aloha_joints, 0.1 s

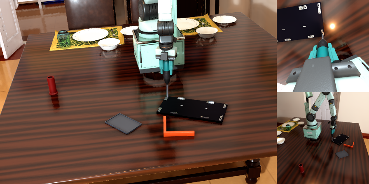R joints -8 27 -6 140 13 13 16, 309 -16 157, 0 0 -100, -44 -90 0, 35. Camera 1885 -324 947, -87 9 -49, 14 99 -6
[-0.146, 0.479, -0.112, 2.440, 0.224, 0.233, 0.278, 0.37]

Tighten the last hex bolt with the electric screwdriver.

[-0.144, 0.488, -0.109, 2.442, 0.227, 0.220, 0.278, 0.27]
